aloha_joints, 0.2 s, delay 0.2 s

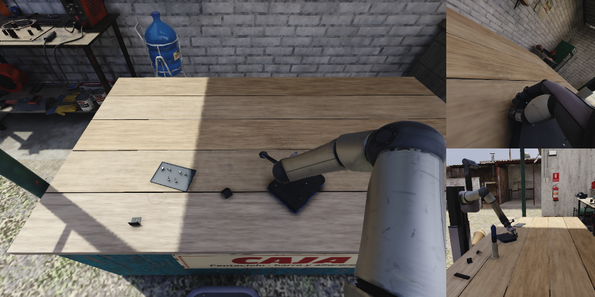R joints 111 27 19 100 -140 -55 164, 569 -251 17, 35 0 -94, 56 -81 20, 8, tips 13 29 105, 20 49 106, 5 50 105, -9 34 56. Torso joints 729. Base. Head 0 50. Camera 133 -1 637, 64 0 -77, 0 -100 0
[1.943, 0.470, 0.340, 1.739, -2.444, -0.961, 2.863, 0.10, 0.013, 0.029, 0.105, 0.020, 0.049, 0.106, 0.005, 0.050, 0.105, -0.009, 0.034, 0.056, 0.729, 0.000, 0.000, 0.000, -0.001, 0.871]

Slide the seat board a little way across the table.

[1.939, 0.465, 0.353, 1.706, -2.397, -0.957, 2.828, 0.02, 0.013, 0.029, 0.105, 0.020, 0.050, 0.106, 0.004, 0.038, 0.099, -0.009, 0.034, 0.056, 0.729, 0.000, 0.000, -0.001, 0.000, 0.871]
